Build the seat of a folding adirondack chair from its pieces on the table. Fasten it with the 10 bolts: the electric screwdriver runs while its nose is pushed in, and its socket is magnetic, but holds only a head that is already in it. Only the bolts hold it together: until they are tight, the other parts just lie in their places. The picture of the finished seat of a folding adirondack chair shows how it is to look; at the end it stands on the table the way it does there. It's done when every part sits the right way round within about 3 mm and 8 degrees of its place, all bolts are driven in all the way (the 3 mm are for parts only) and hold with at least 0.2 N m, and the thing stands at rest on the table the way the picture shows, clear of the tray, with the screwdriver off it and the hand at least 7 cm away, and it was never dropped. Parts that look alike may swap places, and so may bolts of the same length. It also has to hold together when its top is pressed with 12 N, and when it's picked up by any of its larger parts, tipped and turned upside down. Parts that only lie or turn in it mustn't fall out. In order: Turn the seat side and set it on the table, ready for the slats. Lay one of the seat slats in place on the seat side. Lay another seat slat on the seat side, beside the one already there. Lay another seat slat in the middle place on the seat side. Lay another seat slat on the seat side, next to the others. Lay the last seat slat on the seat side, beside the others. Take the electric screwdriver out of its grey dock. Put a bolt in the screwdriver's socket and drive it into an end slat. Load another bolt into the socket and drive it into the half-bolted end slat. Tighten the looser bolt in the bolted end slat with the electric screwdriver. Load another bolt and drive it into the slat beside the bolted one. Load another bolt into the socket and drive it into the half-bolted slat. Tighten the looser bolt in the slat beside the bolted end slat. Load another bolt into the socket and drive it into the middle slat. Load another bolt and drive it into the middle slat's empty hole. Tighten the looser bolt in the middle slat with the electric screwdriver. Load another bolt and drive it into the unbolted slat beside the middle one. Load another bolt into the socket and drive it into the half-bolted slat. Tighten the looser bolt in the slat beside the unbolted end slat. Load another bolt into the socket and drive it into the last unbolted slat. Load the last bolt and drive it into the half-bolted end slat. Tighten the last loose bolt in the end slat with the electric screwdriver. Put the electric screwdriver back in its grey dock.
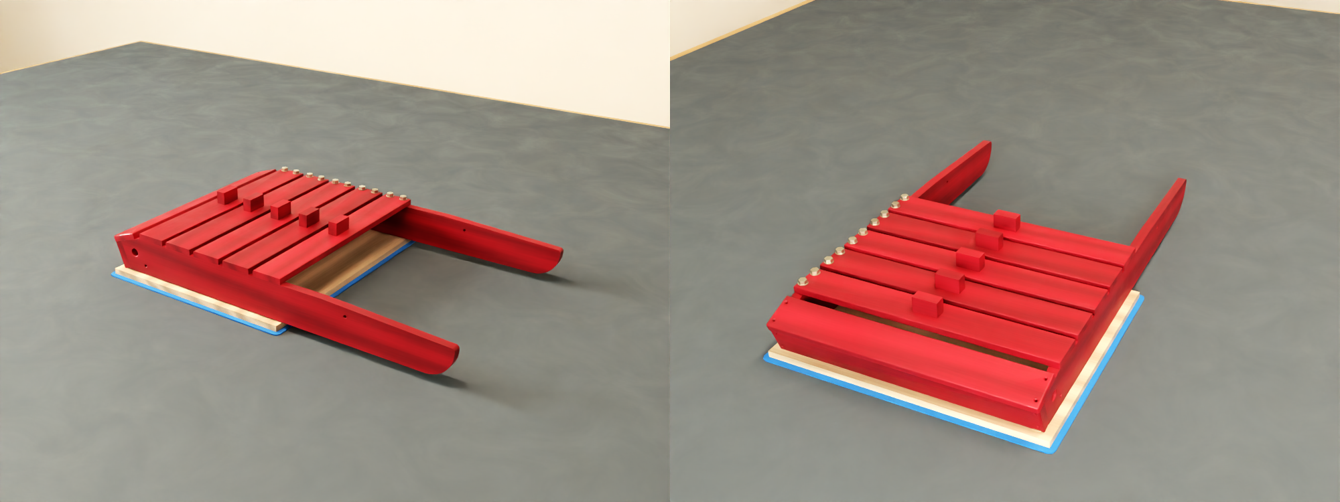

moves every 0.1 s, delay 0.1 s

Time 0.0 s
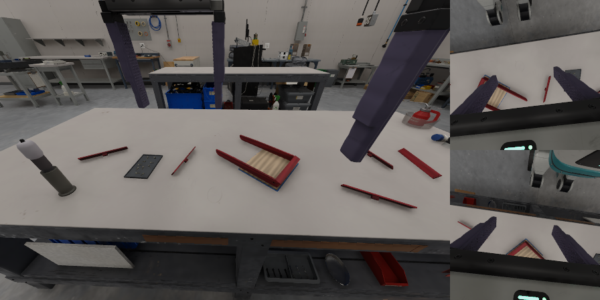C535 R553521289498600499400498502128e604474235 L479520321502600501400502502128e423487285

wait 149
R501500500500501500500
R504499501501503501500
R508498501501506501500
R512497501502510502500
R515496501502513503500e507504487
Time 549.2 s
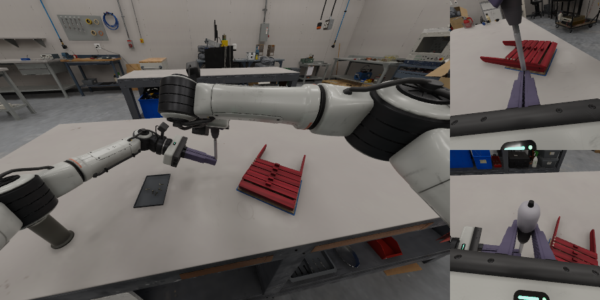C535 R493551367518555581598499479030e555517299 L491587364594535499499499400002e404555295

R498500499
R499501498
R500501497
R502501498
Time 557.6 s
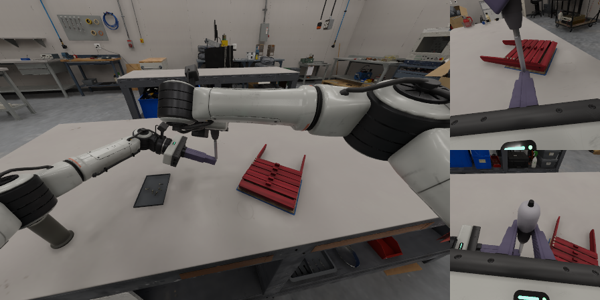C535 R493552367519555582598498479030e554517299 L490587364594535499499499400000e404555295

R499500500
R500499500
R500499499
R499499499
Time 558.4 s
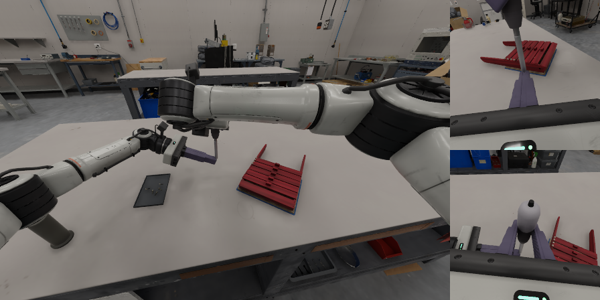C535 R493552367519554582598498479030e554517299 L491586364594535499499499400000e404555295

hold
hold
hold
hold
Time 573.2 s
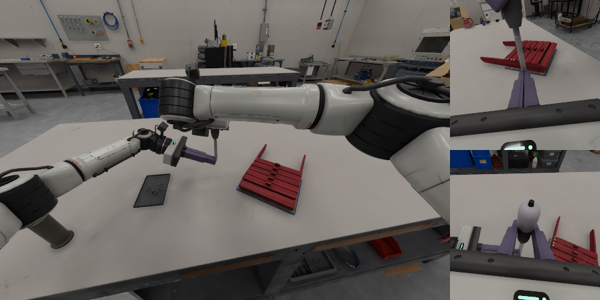C535 R493552367518555582598499479030e554517299 L491586364594535499499499400000e404555295

hold
hold
hold
hold
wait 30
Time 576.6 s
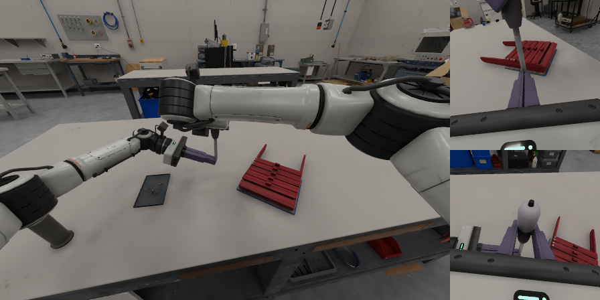C535 R493552367518555582598499479030e554517299 L491586364594535499499499400001e404555295

hold
hold
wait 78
L500499500500500500515
hold
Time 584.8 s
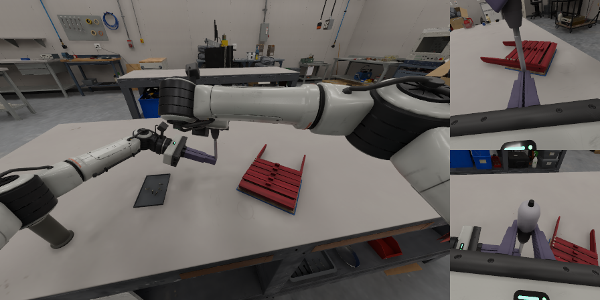C535 R493552367518555582598499479030e554517299 L491586364594535499499499400002e404555295

hold
L501500500
hold
L495499500
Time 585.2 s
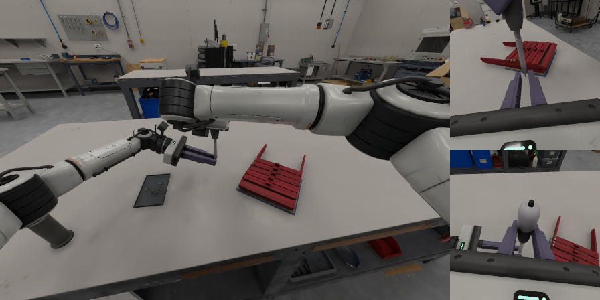C535 R493552367518555581598499479030e554517299 L491586364594534499499499400017e404555295

L487494500
R500497500 L480490500
R500494500 L476488500
R500491499 L480490500
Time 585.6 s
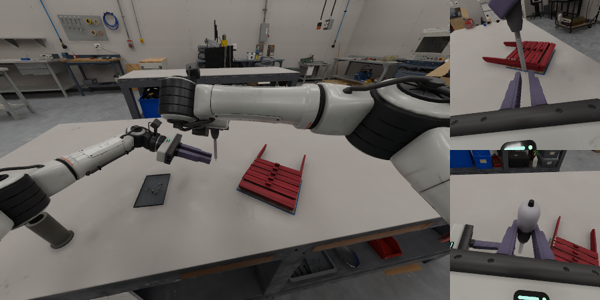C535 R493551367518555581598499479030e554517299 L485583364594535499499499400017e402554294

R500490499 L489495500
R500493500
hold
hold
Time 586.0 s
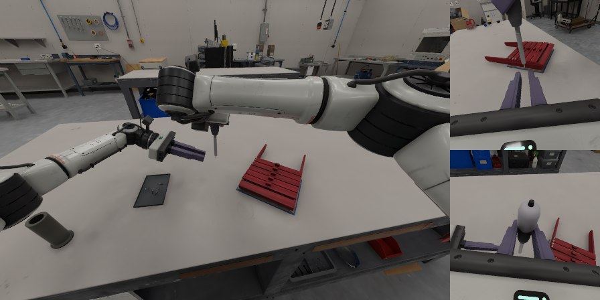C535 R493548367518555581598499479030e554515299 L480581365594535499499499400017e400553293

hold
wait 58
R500498499 L498500500498499501500
R500497499 L496501499493497503500e496492499
R500494499 L492502497487494506500
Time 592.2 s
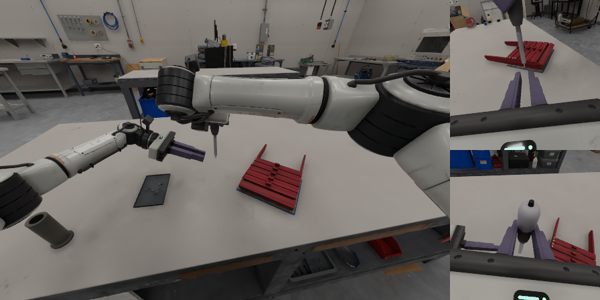C535 R493548367518555582598499479030e554515299 L480581365593536499500496400017e400552293

R501490500 L487503496480491508500
R506489500 L484505496475488511500
R513491500 L484505496472486512500
R521495501 L484504496472484513500
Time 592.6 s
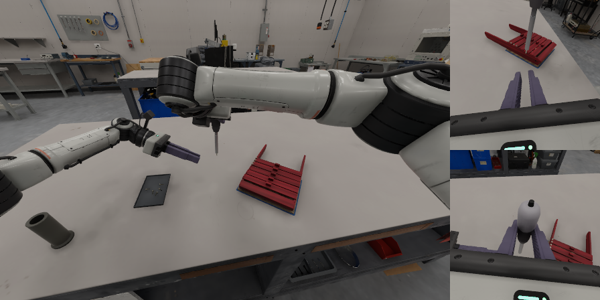C535 R495545367518555582598499479030e555514298 L474583363588548499518466408017e396547292

R529501501 L484504495473483513500
R535506501 L484504495474481513500
R537509502501501499500 L484505495474480513500
R536512502 L484504496475479512500
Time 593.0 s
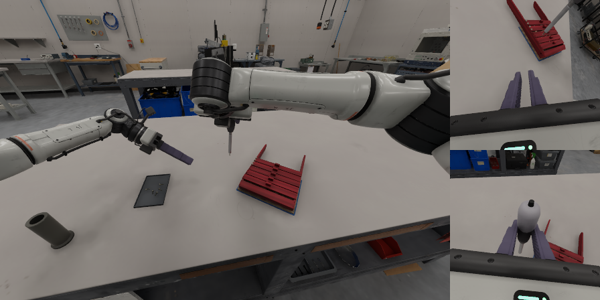C535 R508546367518555582598499479030e567514298 L467586362577564499549439438017e392539290

R534516501 L485504496476478512500e498479497
R530518501 L485505496477476513500
R524519501 L485505495479475513500
R516519501 L484505496480475513500
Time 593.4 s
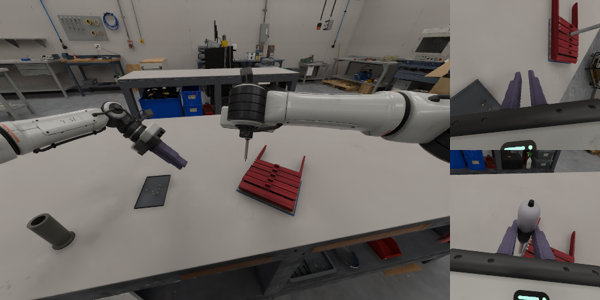C535 R522555368519554582598499479030e581519297 L460589360564577499576437483017e391532289

R509516500 L484504496481474512500
R505513499 L485504495482473512500
R501508499 L485505496483472512500e505481499
R499504500 L485505496484471512494
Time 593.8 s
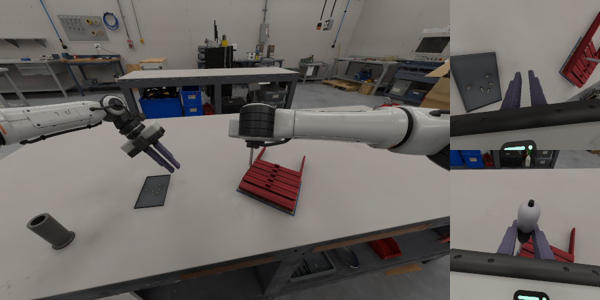C535 R526561368519554582598498479030e586523296 L452592358550587499582453533017e391524288

R500502500 L485504496486470513500
L485505496487470513500
L485505496489470512504e505491500
L483506496490469512514e502497499
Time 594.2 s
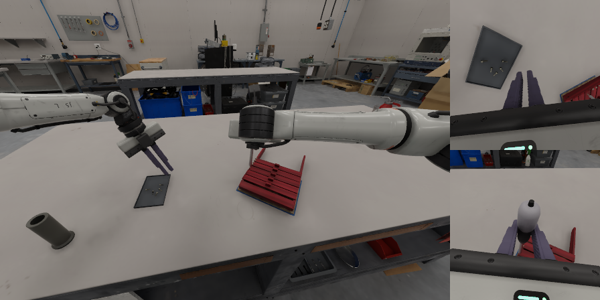C535 R526562368519554582598498479030e586523296 L445593356533594498564479574011e394516288

L483506496491468512500e502499500
Re500496499 L485507496493468512500e501500501
L485509496495468512500
L485512496496469512486e503501503
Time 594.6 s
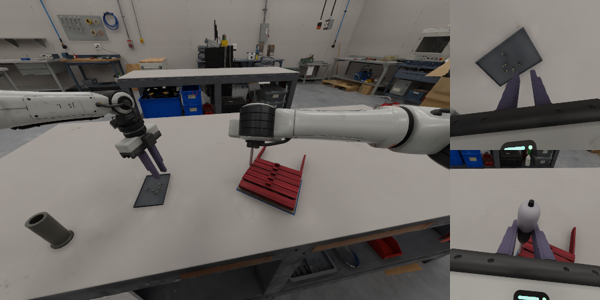C535 R526561368519554582598499478030e586522296 L438596354516599499523497597025e395515287

L488513497497471511500
L492515497499477508500
L495514499500486505500e503505503
L498510500500493502500
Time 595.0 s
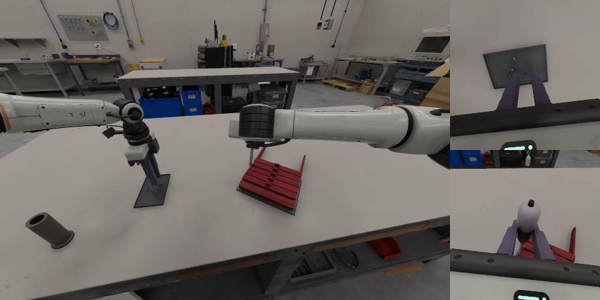C535 R526562368519554582598498479030e586522296 L433602352502600499484501599025e396515289

L499507500500497501500e499508502
L500503499
hold
L500500500
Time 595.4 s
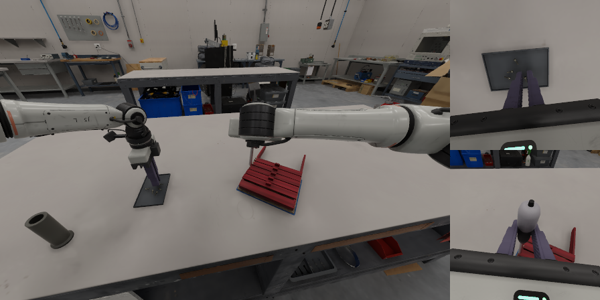C535 R526561368519554582598498479030e586522296 L433604352501600499480501598011e396517290

hold
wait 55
R500501500 L500503500499500500500
R500503499 L500506500
R500504499 L500506500
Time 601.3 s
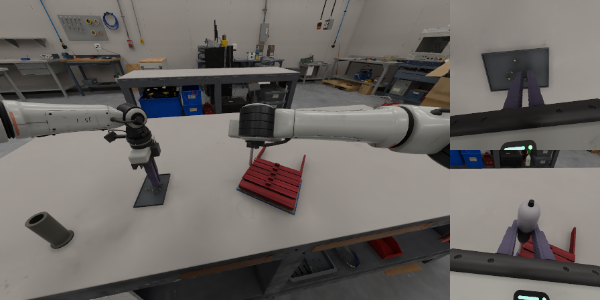C535 R526562368519554582598499479030e586522296 L433605352501600498480502598011e397518290

R500504500 L500505500
L500505500
R500502501 L500504500500500500503
R499501501
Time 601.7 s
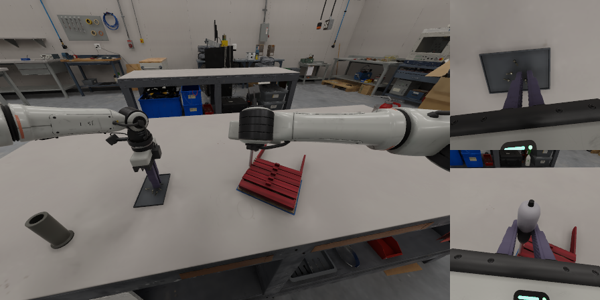C535 R526563368519554582598499479030e586523296 L433607352501600498480502598011e397519291

R498501500 L500501500500500500496
R498501499
R499501497 L500501500500500500486
R501501498
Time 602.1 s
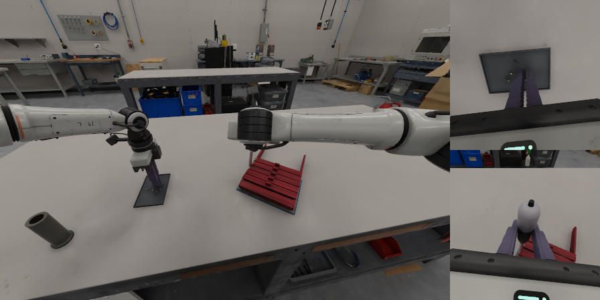C535 R526563368519554582598498478030e585523296 L433607352501600499480502598006e397519291

R504502500
R504501502
R503502503
R501502503
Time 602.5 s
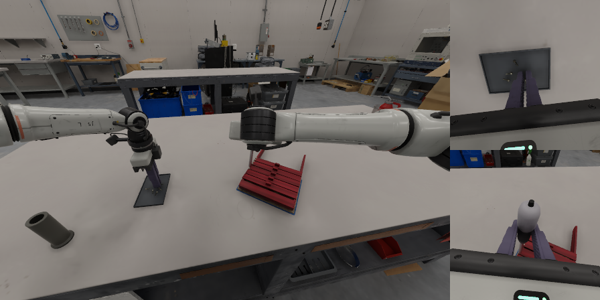C535 R526563368518554582598500479030e587523296 L433607352501600499480501598006e397519291

R499501503
R497501502
R497501500 L500500500
R500501498 L499496500
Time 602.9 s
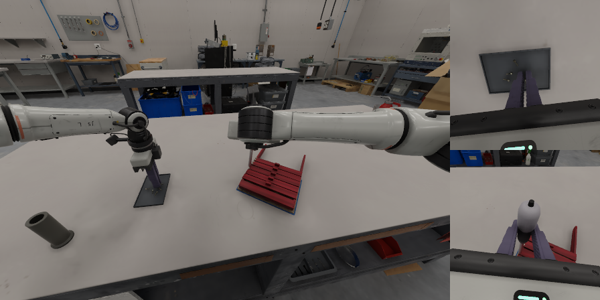C535 R525563368519554582598498478030e585523296 L433607352501600499480501598006e397519291

R502501497 L498491501
R503502498 L496494503
R504502500 L493503505
R503502502 L494507504
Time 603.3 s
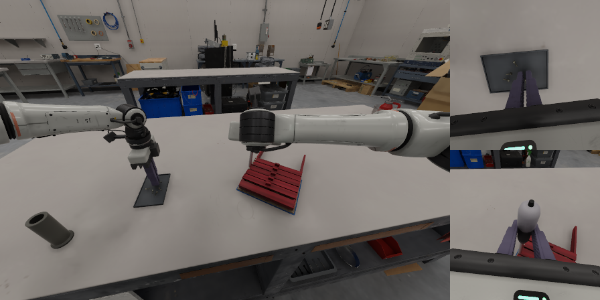C535 R526563367518553583598500479030e586523296 L431605353501600499480502598006e396518290

R501502502 L498504502500500500515
R500502502 L500502500500500500505
L501501500
hold
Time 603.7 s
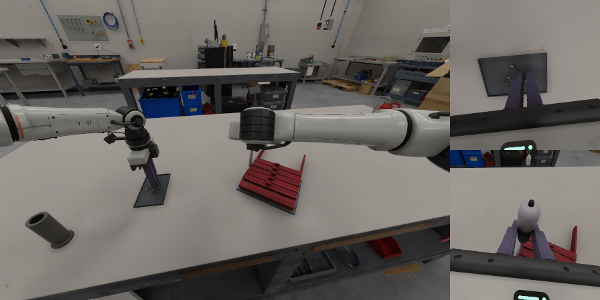C535 R526563368518554582598499479030e586523296 L430607353501600498480502598019e397519291

hold
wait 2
L504494501
L508489501
L513491502500500499500
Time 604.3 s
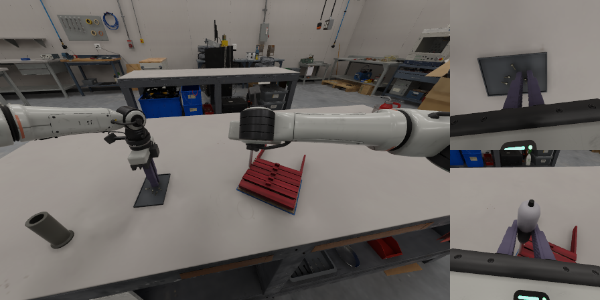C535 R526563368518554582598499479030e586523296 L431606353501600498480502598011e397519291

L515498503
L510501503500500499500
hold
R500501501
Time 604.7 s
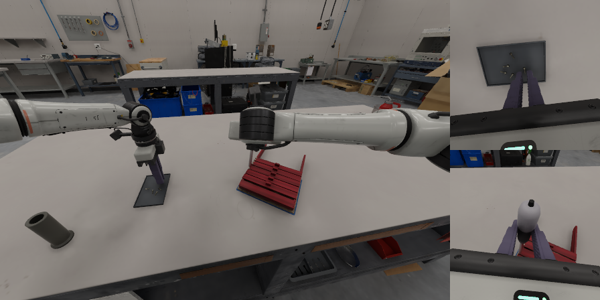C535 R526563368518554582598499479030e586523296 L436604354502600498480502598011e400518292

hold
hold
hold
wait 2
R501500501
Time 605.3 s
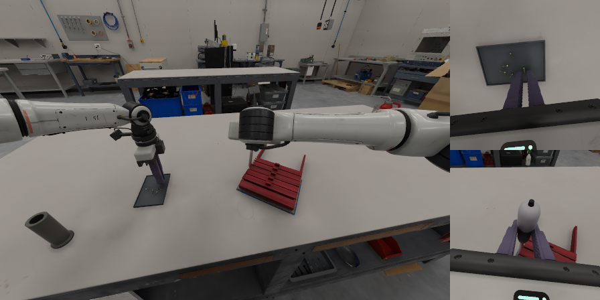C535 R526563368519554582598499479030e586523296 L437604354503600498480502598011e399518292

R501498501
R501496500
R500494500
R499494500
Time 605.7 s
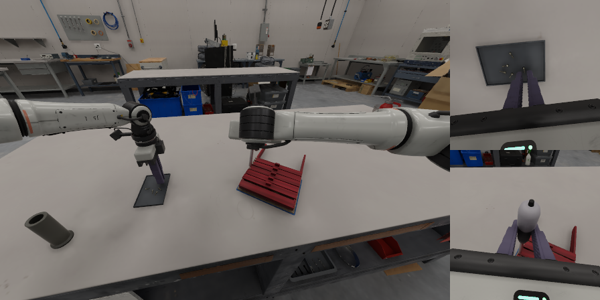C535 R526562368519554582598498478030e586523296 L436604354503600498480502598011e399518292

hold
hold
hold
hold
R500499500
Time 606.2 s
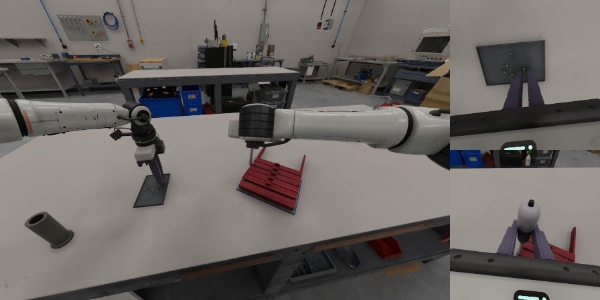C535 R526561368519554582598498479030e586522296 L436604354503600498480502598011e399518292

hold
hold
hold
hold
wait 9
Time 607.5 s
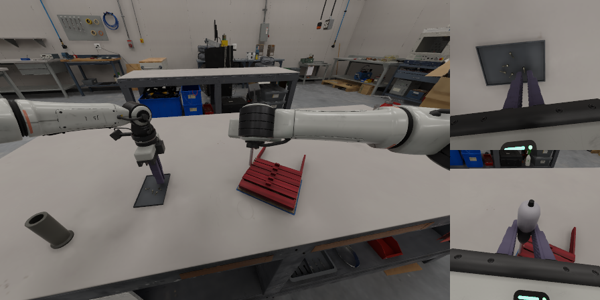C535 R526561368519554582598498479030e586522296 L436604354503600498480502598011e399518292

hold
hold
hold
hold
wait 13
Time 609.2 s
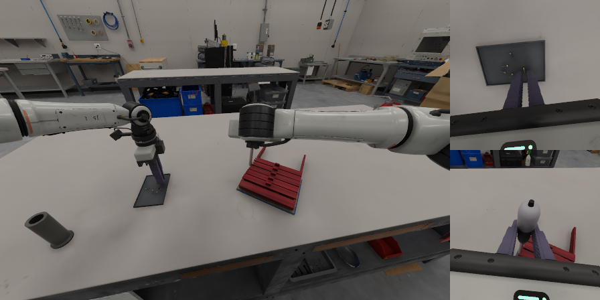C535 R526561368519554582598498479030e586522296 L436604354503600498480502598011e399518292

hold
hold
hold
hold
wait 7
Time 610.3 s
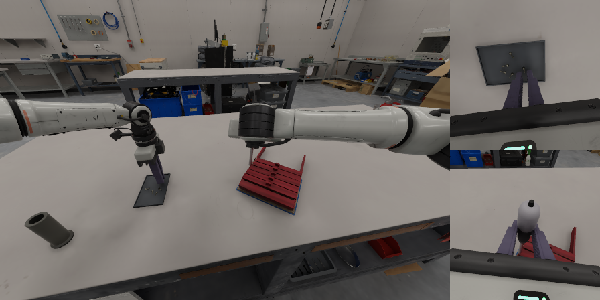C535 R526561368519554582598498479030e586522296 L436604354503600498480502598011e399518292

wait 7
R500500500
R500501500
R500503500
R500504500
R499503499
R498501498
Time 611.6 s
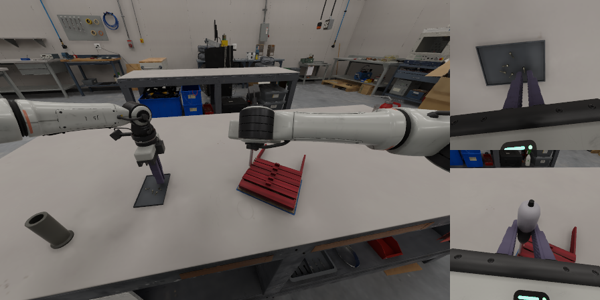C535 R526563368519554582598499479030e586523296 L436604354503600498480502598011e399518292

R497501499
R498501501
R501501502
R504501502
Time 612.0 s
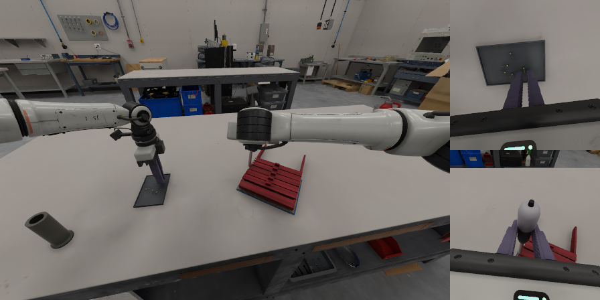C535 R525563368519554582598498478030e585523297 L436604354503600498480502598011e399518292

R505501500
R504501498
R501501497
R499501498
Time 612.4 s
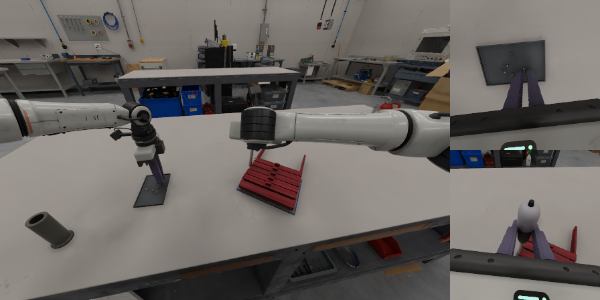C535 R526563368518554582598500479030e587523296 L436604354503600498480502598011e399518292

R497501500
R496502502
R497501503
R500501503
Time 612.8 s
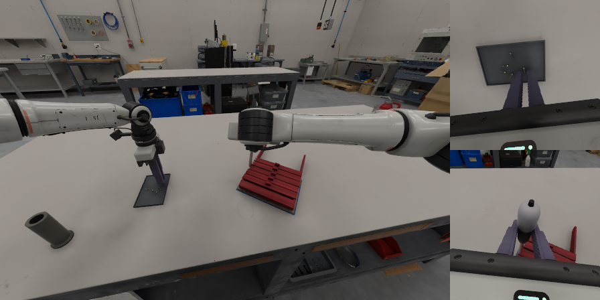C535 R526563368519554582598498478030e585523297 L436604354503600498480502598011e399518292

R503501502
R504501500
R503501499
R501501497
